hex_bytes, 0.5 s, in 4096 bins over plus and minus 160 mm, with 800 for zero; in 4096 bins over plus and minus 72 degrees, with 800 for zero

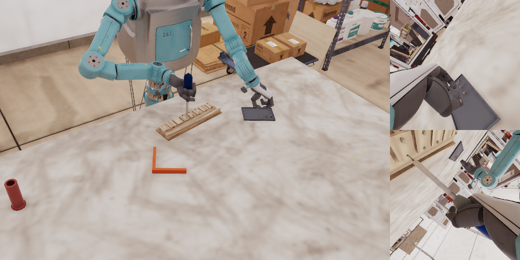R 36 884 1268, 27 4 -96, 96 1 27, 0, tips 37 63 103, 20 34 73, 6 33 72. L 367 1018 1397, 0 100 0, -100 0 4, 0, tips 18 -36 106, 18 -58 108, 6 -44 74. Base. Camera 1060, 4 64 77, 100 -6 0

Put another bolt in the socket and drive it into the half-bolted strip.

8237FE805800800800FFF800800800800800800800800800800800800800800800FFF800800800800800800800800800800800800
